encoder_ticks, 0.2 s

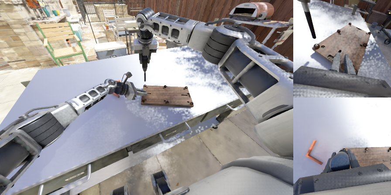R joints 97 22 -88 56 -101 83 -134, 646 -180 209, 32 -6 -94, -19 -98 0, 34. L joints 65 2 -78 45 -57 45 -74, 549 -146 52, 5 -87 -49, -100 -6 1, 14. Torso joints 345. Base. Head -18 45. Camera 118 -25 460, 67 -21 -71, -30 -95 0
3146,2295,1044,2689,898,2995,523,34,2782,2072,1164,2566,1399,2563,1204,14,345,0,0,2048,1848,2559

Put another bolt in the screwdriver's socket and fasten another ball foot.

3157,2292,1047,2683,901,3005,518,24,2824,2148,1124,2662,1379,2570,1321,14,345,0,0,2048,1849,2559
